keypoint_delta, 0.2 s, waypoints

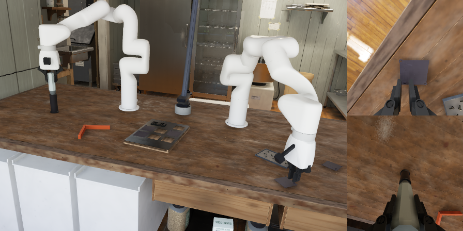R -657 401 1591, 0 100 0, 99 0 11, 34. L 477 555 937, 0 100 0, -40 0 92, 14. Camera 604, 2 35 94, 100 -5 0

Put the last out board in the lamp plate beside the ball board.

R500500500533500503466500496 L499511500
